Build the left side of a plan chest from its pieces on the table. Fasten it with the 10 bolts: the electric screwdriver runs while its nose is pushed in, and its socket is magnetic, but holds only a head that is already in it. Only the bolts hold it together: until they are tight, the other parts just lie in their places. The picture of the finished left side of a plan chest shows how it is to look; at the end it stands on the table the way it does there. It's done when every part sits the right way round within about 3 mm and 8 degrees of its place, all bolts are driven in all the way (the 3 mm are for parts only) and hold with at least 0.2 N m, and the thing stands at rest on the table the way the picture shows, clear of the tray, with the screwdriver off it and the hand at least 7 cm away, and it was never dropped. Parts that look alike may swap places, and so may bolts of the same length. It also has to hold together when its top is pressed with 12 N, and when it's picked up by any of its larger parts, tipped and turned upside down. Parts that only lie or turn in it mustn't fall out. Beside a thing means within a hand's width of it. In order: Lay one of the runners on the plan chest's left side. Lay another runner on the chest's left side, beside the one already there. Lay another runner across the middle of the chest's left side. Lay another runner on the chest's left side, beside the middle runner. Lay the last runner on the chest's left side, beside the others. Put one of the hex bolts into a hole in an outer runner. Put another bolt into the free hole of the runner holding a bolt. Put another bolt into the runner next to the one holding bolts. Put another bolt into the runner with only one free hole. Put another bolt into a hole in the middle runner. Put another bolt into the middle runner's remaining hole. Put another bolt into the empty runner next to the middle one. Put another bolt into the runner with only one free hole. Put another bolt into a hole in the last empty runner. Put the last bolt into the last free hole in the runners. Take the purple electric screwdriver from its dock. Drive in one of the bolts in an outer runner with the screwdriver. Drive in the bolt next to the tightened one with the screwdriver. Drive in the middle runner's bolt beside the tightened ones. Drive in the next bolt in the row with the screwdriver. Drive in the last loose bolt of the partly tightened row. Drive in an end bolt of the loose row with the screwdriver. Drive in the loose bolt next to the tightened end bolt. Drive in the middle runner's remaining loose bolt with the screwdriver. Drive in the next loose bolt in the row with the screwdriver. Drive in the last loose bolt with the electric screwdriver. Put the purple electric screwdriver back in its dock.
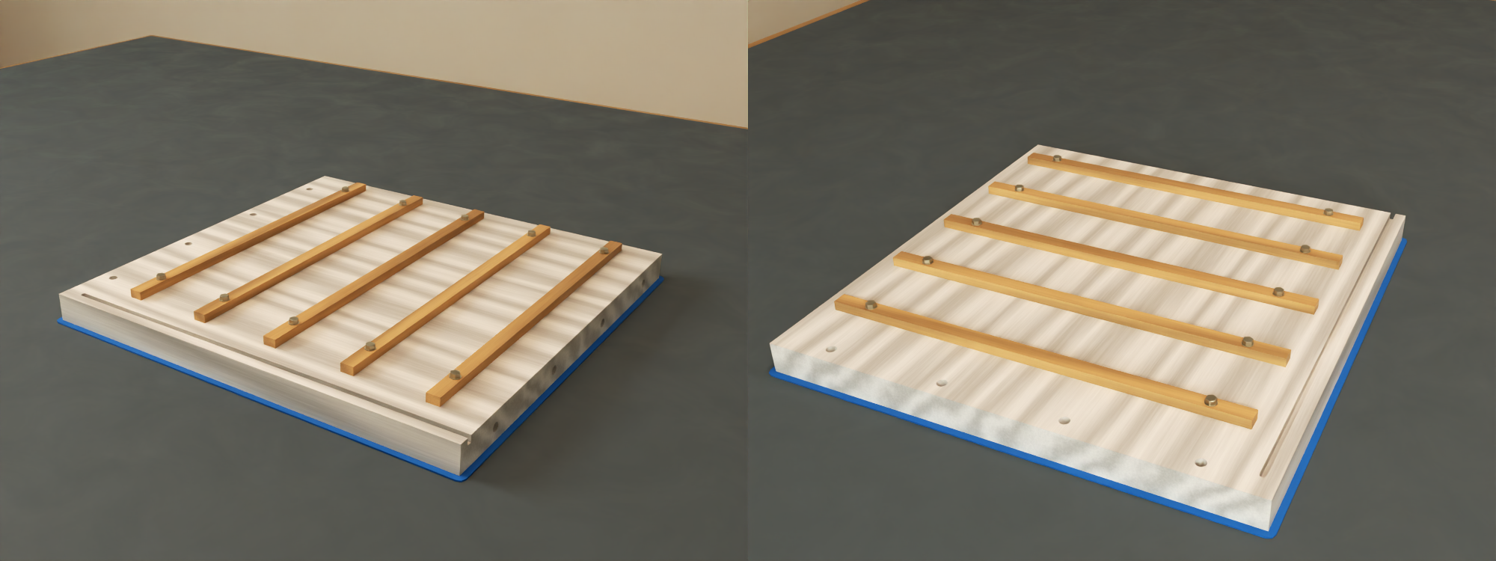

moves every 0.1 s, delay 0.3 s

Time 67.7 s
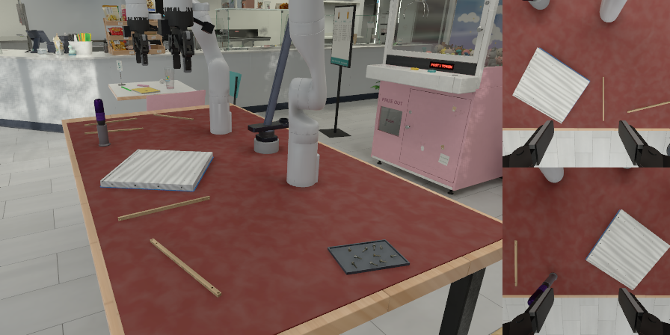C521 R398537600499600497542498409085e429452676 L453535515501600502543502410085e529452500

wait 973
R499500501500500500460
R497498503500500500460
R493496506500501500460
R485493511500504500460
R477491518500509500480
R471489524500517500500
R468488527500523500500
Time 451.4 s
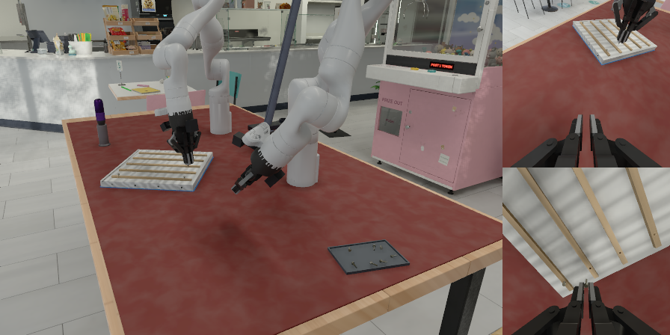C521 R454605533516598491564497577006e463480601 L495602470449576541553490584010e564473466

L542506474493496483500
L541504474493496483500
L540503474492496483500
L543503473492496483500
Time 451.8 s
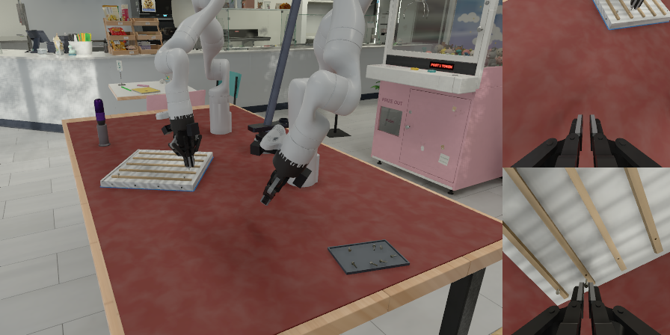C521 R454607534516598491564497577006e463481600 L511605460464588532545486588010e560468471

L543503473492496483500
L542504473491495483500
L542506473491495484500
L543507473491495484500
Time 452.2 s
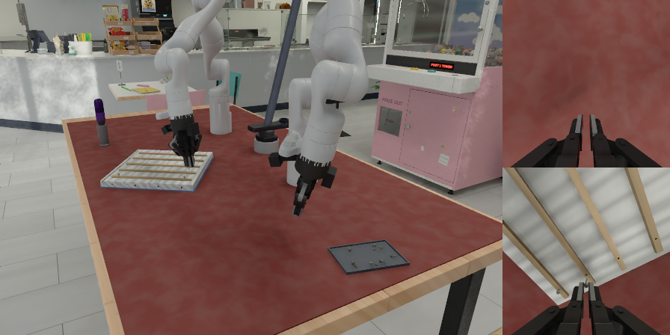C521 R454607534516598491564497577006e463481600 L532606448487597519535486593010e552464475

L542507474491496484500
L542506475490496484500
L542506475490496485500
L541508475491496487500
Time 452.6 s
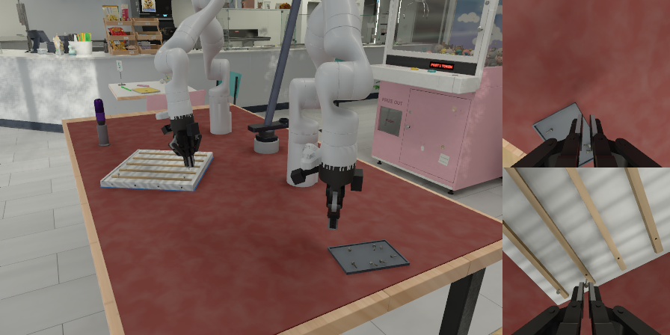C521 R454607534516598491564497577006e463481600 L550610436508599507525491596010e545464474

L536510477493497490500
L529512482496499494500
L517512489498500497500
L508512496
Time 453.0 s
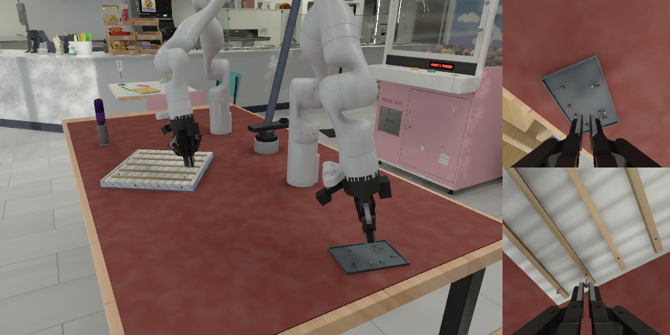C521 R454607534516598491564497577006e463481600 L568613426525597496518499598010e539467469

L501508499
hold
hold
L500500500
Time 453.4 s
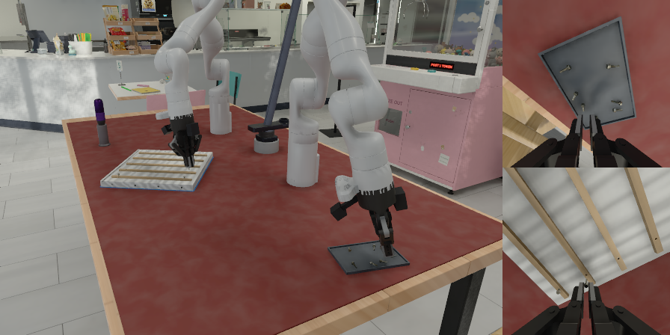C521 R454607534516598491564497577006e463481600 L573618423527596495518500598010e539471464

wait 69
R500500500500500501500 L500501499500498500500
R499501501 L501501499500496500500
R499502502 L501503499500495500500
R498502501 L501504498500494500500
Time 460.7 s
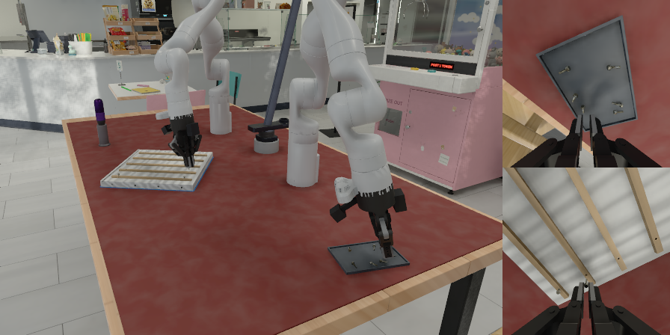C521 R454607534516598491564497577006e463481600 L573618423527596495518500598010e539471464

R499502500 L500505499500496500500
R500502500 L501504499
R500502501 L501504500
L501504500
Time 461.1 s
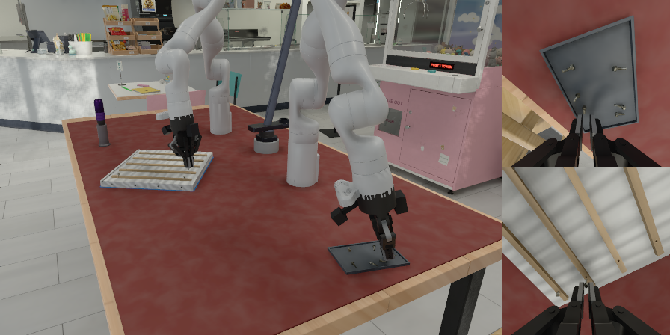C521 R454608534515598491564497577006e463481600 L573619422528596497510500599010e538473462

R500501500 L500503500
L500503500500500500490
hold
hold
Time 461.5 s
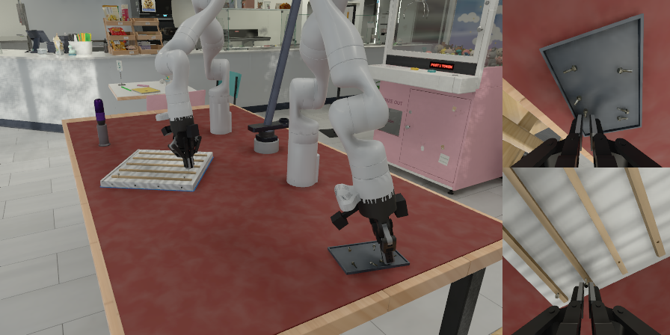C521 R454608534515598491564497577006e463481600 L573620422528596497510500600010e538474461

hold
hold
hold
hold
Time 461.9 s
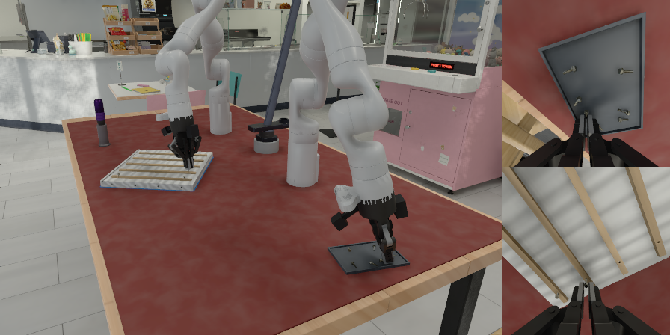C521 R454608534515598491564497577006e463481600 L573621422528596497510501600002e538474461

hold
hold
Le507500500
hold
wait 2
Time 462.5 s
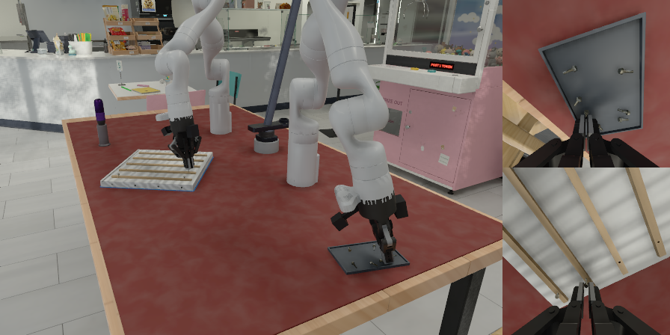C521 R454608534515598491564497577006e463481600 L573621422528596497510501600002e538474461

hold
hold
hold
hold
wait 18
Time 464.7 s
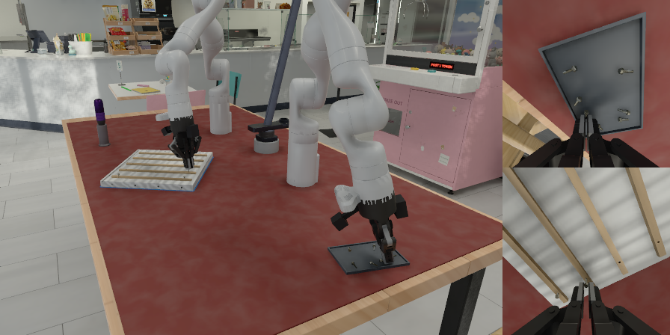C521 R454608534515598491564497577006e463481600 L573621422528596497510501600002e540474461

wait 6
R500500500499500500500
R500501500
R500501500
R500502500
R500503500
R500503500
R500503500
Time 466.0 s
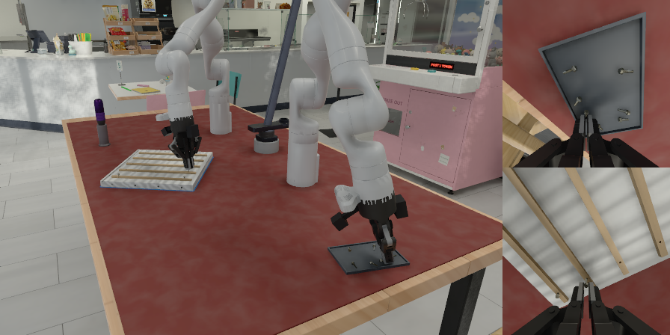C521 R454609534515598490564498577006e463481600 L573621422528596497510501600002e540474461

R500502500
R500502500
hold
R500501501
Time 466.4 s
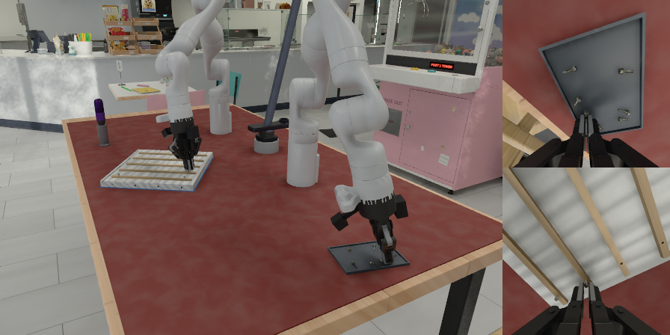C521 R454610534515598490564498577006e463482599 L573621422528596497510501600002e540474461

hold
hold
hold
Re493499501
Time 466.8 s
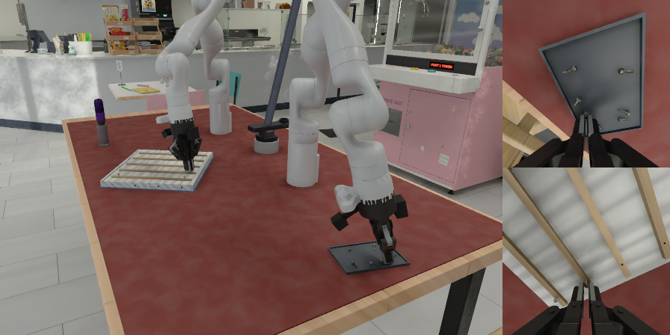C521 R454610534515598490564498577006e463482599 L573621422528596497510501600002e540474461

hold
hold
hold
hold
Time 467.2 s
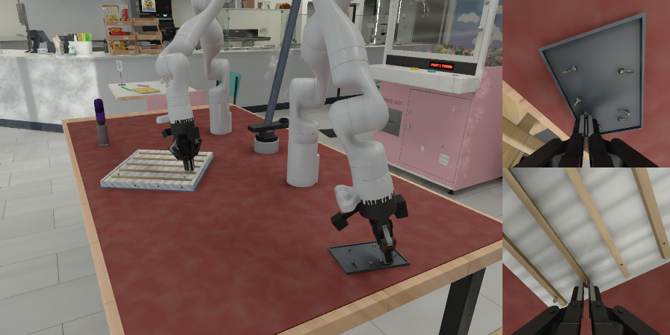C521 R454610534515598490564498577006e461482600 L573621422528596497510501600002e540474461

hold
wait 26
R500500500500500500515 L499500501
R500500500500500500506 L499497501
R500499500 L495492502
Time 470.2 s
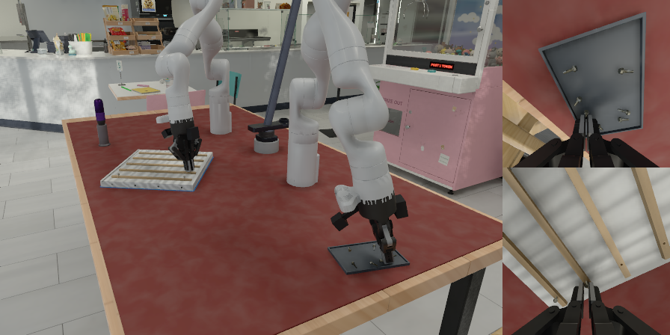C521 R454610534515598490564498577006e461481600 L573621422528596497510501600002e540474461

R500497500 L486485506
R501492496 L474483512503502502500
R502486486499501499500 L463485517507505505500
R505481476498504498500 L458488520511507507500
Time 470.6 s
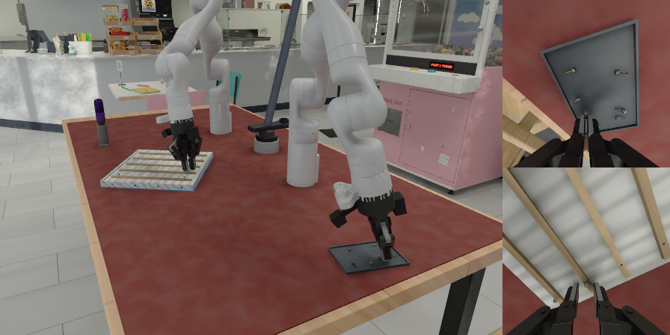C521 R454610534515598490564498577021e461481600 L572619423528596497510501600002e540473462

R505477468496509497500 L457491522514509510500
R507476463494512496500 L458493523516510512500
R507476459493513495500 L457494524516510513500
R507478457494513495500 L456495525516511514500
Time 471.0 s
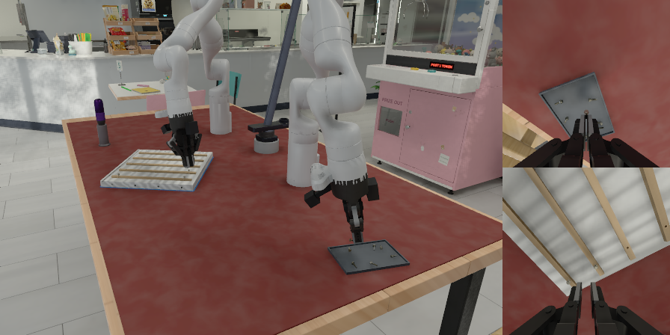C521 R455602525517598486569499572012e462481600 L553612432519598508521489597002e540467469

R506479455494514494500 L457497525515511514500
R507478455493513493500 L458497525514510515500
R506481456493513493500 L457496524514510516500
R507486460494511494500 L456495524514510516500
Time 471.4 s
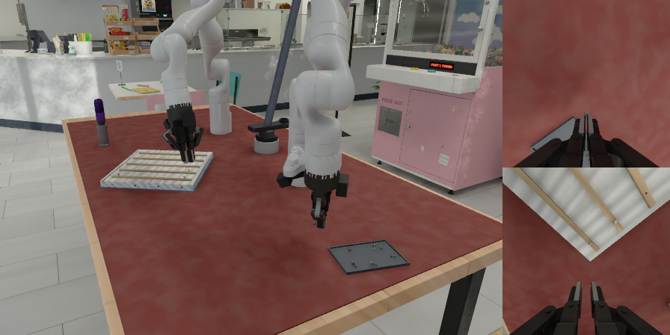C521 R457593509519595475581499559012e463483598 L537609442505597525537475589002e544468468

R508495468496506497500 L457494524513509516500
R507502477498503498500 L459494524512509517500
R504506487499501499500 L458495523511509518500
R500505495 L457495523511508518500
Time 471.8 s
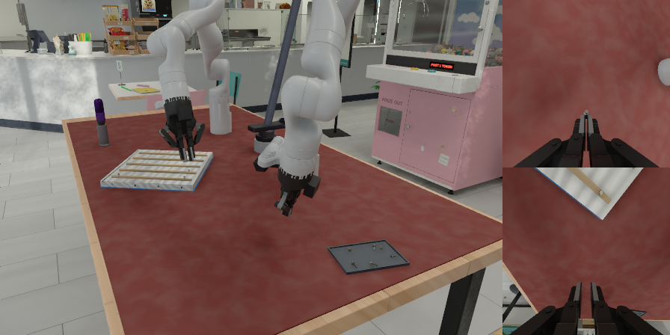C521 R460585489522590463590496544012e462490592 L517606454489588545558469575002e548474461

L458495523511508518500
L459494522511508519500
R500500500 L458494522510507519500
L457493521510506519500
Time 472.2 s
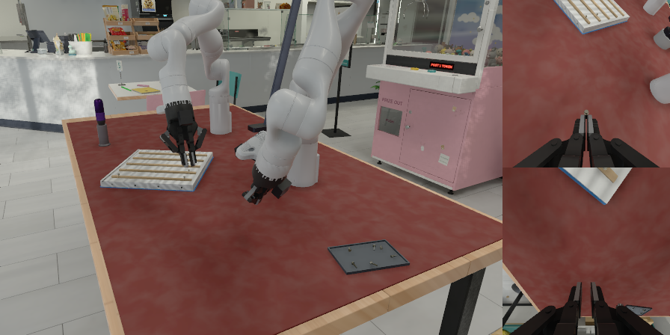C521 R461587486522590463590496543012e462494590 L499603464475575561574475562002e551483453

L456493521509505520500
L457494522509505520500
L457495522508504519500
L458497522506503515500
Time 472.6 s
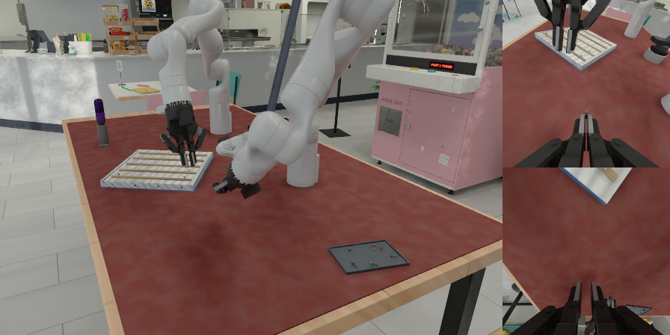C521 R461587486522590462590496543012e462494590 L483600472464559572584487552002e553492446

L463498521503501509500e484516490
L473499518501500504500
L485501513
L494502508
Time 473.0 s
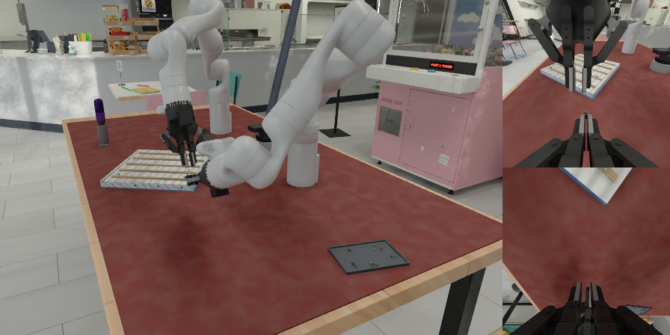C521 R461587486522590462590496543012e462494590 L464598483456541580589504546002e549508437

hold
hold
hold
hold
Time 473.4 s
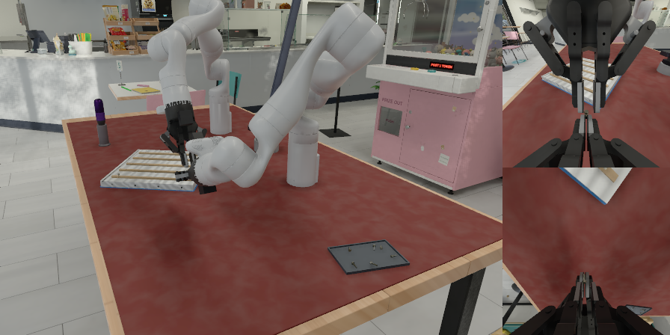C521 R461587486522590462590496544012e462494590 L459598487456541580588505547002e546508436

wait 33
R500501499
R500502498
R500503498499500500500
R500504497
R500504498
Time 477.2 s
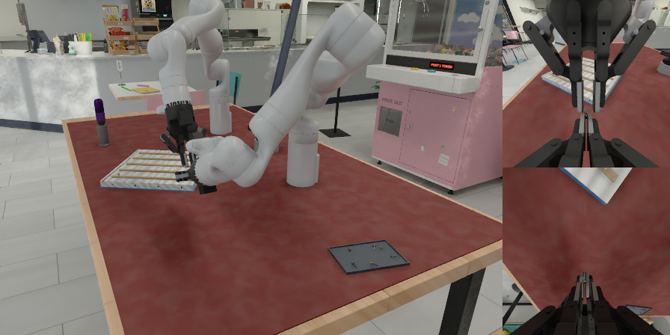C521 R461587485522590462590496544012e462494590 L460598487456541580588505547002e547508436

R501504498
R501503499
R501503499
hold
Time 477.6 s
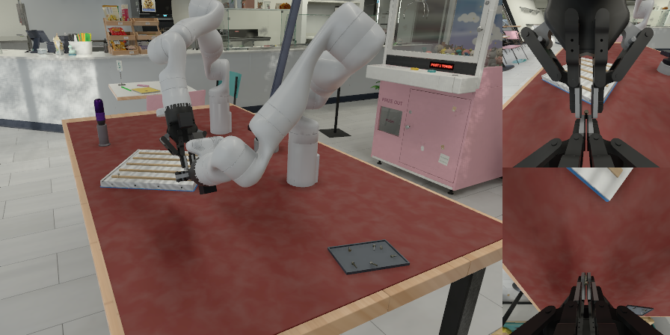C521 R461589485522590462590496544012e462495590 L460598487456541580588505547002e547508436

R500502499500500500488
hold
hold
hold
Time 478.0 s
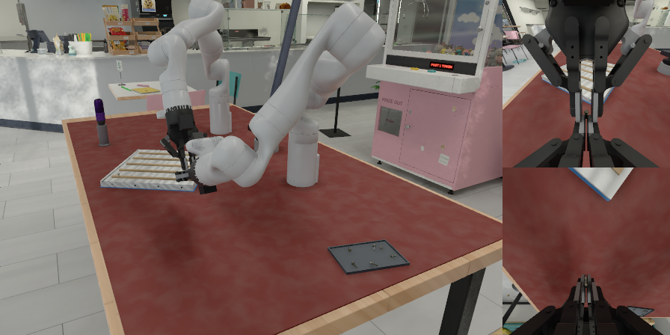C521 R461590484522590462590496544012e462496589 L460598487456541580588505547002e547508436

hold
hold
hold
hold
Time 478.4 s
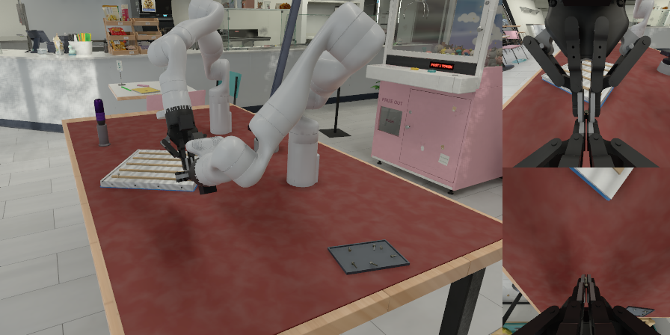C521 R461590484522590462590496544006e462496589 L460598487456541580588505547002e547508436

hold
Re495499501
hold
hold
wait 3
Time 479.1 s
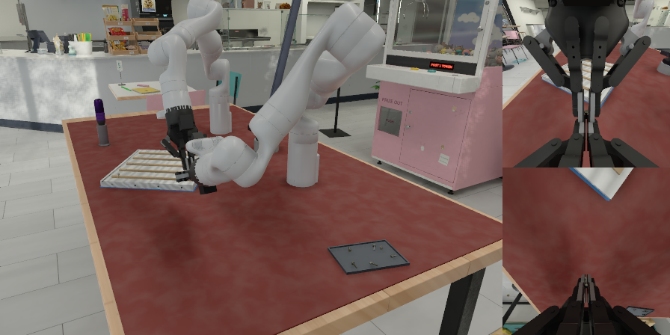C521 R461590484522590462590496544006e461495589 L460598487456541580588505547002e547508436

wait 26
L500500500500500500514
L500500500500500500505
hold
L500499501
hold
hold
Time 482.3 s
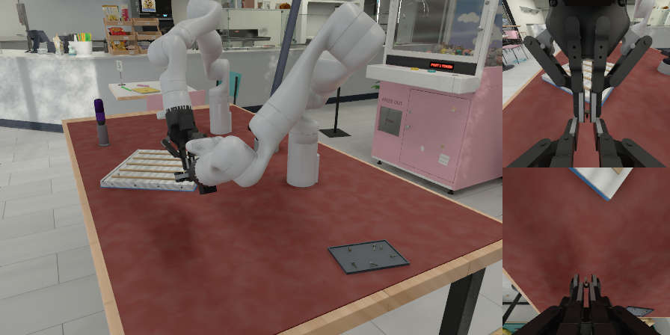C521 R461590484522590462590496544006e461495589 L460598487456541580588505547020e547508436

R501500500 L500500500
R500498503 L501500497
R497496507 L505500493501500500497
R488496514 L514500487
R478499522 L524500483500499498500
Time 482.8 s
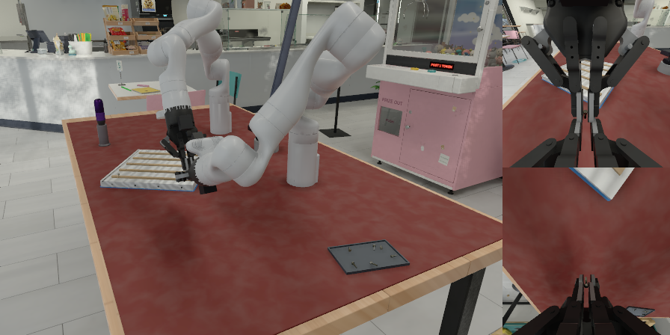C521 R461590484522590462590496544006e461495589 L460598487456541580588505547011e547508436

R468504528 L532501481500496491500
R464506531 L536503482500493484500
R461506533 L537504485500490480500
R460507534 L535504487500488477500
